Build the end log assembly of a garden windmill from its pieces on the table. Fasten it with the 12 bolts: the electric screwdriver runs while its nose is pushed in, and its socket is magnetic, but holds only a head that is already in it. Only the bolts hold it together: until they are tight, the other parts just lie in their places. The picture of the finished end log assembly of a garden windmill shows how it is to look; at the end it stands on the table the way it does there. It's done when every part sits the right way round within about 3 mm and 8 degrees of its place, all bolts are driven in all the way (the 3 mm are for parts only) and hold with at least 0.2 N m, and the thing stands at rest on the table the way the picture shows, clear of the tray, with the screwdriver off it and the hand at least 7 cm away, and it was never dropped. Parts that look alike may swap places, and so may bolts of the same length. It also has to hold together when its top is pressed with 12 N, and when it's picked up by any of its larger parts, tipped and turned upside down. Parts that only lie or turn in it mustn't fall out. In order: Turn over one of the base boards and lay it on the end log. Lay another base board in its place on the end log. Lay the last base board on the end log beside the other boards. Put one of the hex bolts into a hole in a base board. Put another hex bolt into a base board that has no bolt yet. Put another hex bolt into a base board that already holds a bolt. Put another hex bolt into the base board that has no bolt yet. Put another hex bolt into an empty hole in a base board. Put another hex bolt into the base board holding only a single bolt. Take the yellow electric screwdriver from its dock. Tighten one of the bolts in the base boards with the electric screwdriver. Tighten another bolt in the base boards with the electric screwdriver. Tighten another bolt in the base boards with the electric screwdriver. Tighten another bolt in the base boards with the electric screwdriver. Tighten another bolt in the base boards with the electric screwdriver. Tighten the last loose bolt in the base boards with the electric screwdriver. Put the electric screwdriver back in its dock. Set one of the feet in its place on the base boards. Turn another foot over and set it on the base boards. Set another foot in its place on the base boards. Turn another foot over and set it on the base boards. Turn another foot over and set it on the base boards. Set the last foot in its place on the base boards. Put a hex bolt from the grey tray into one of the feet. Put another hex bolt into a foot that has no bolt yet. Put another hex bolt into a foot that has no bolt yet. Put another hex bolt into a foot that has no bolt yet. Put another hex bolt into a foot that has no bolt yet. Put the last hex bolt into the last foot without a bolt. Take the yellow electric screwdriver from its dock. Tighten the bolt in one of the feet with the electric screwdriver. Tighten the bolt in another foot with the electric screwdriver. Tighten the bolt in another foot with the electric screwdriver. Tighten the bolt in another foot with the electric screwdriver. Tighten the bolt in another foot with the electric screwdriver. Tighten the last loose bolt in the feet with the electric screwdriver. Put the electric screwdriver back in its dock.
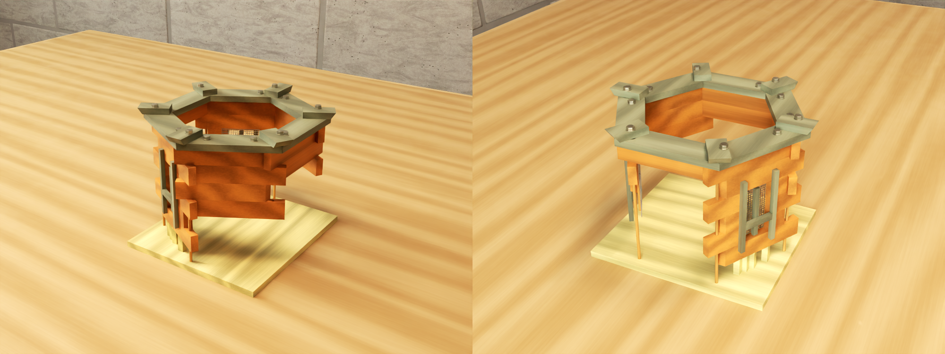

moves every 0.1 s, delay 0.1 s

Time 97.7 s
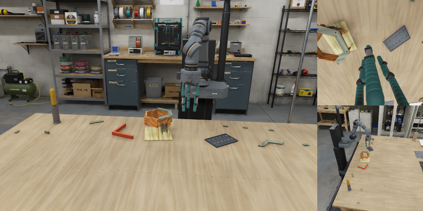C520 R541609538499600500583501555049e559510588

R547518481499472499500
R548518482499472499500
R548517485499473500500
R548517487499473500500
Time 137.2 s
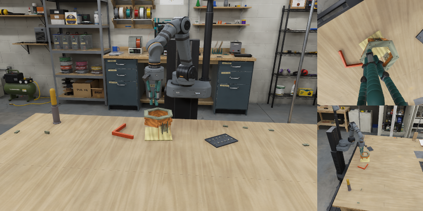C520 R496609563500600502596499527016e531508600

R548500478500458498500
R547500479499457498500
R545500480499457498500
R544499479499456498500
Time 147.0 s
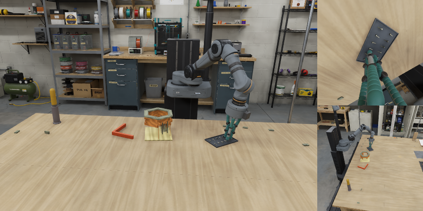C520 R592646533489598514401491486013e580536563

hold
R500501500
hold
R500502500
R500502500500500499500
R500502500
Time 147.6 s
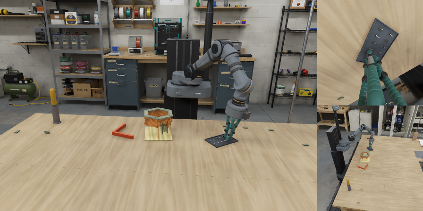C520 R592647533489598514401491486013e580536563

R499502500
R500502501
R500502501
R500502500
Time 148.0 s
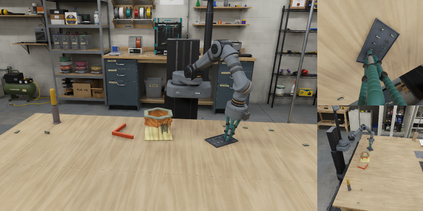C520 R592648533490598514401492486013e580536562

R500502500
hold
R500500500
hold
hold
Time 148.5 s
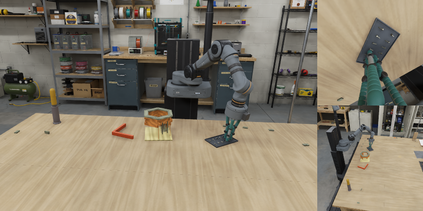C520 R592648533490598514401492486013e580536562

hold
hold
hold
R501500500500500500496
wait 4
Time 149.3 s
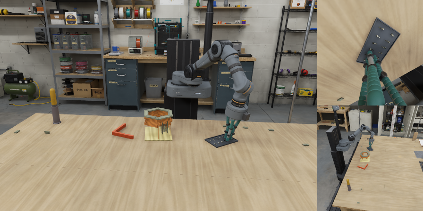C520 R592648533490598514401492486010e580536562

hold
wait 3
R500500500500500500495
R500499500500500500495
R500498499500500500495
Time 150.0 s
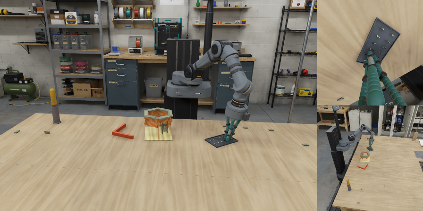C520 R592648533490598514401492486009e580536562

R500496499
R496492500501499502500
R484484501502496506500
R472477501504494510500
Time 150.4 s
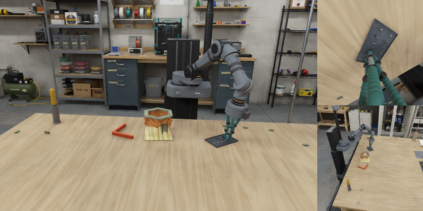C520 R590645533488598515402490485008e580535563

R463473501506492514500
R458472501507490518500
R457471501508489519500
R456470500509489519500
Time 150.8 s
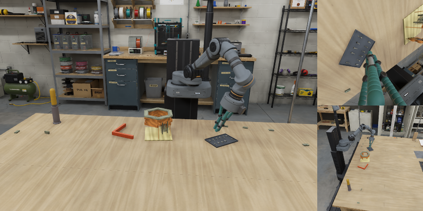C520 R574633534466592520409472471008e578533564

R454470499510489519500
R454471499510490519500
R455471500510491518500
R455470501511491518500
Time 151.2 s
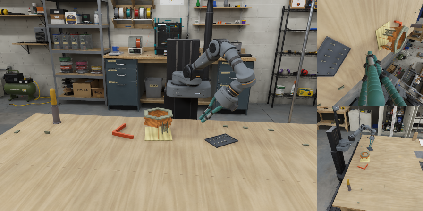C520 R555621534441577524424456452008e578535562

R455470501512492519500
R455472500512492519500
R454476499513492518500
R453479499513493518500
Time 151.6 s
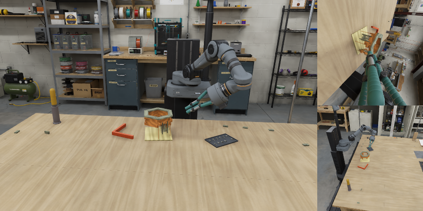C520 R535608534421555527443449436008e575536560

R452483499513494518500
R454486499512495517500
R460489500511496514500
R467491501509496512500
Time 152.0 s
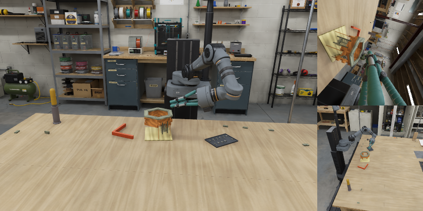C520 R515601534408529528461451422008e571540556

R477494501507497509500
R485496500505499506500
R492498500
hold
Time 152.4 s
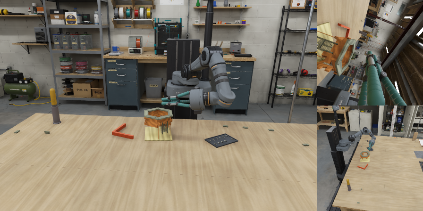C520 R506599534405516527469455417008e566543553

hold
hold
R502500499
R508501500498500497500
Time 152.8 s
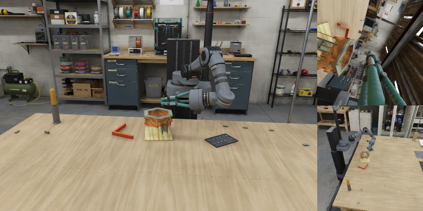C520 R506599534405515527469455417008e566544553

R517502500495501494500
R527506500492502491500
R535511500490504488500
R540515500489505486500
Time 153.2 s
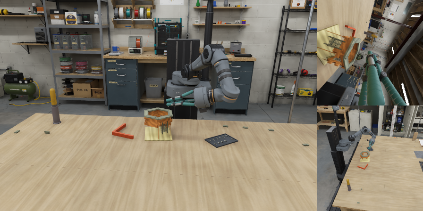C520 R515601534408527527462451422008e569541555

R543516500488505484500
R544518500488506483500
R545520501489506483500
R544522500489507484500
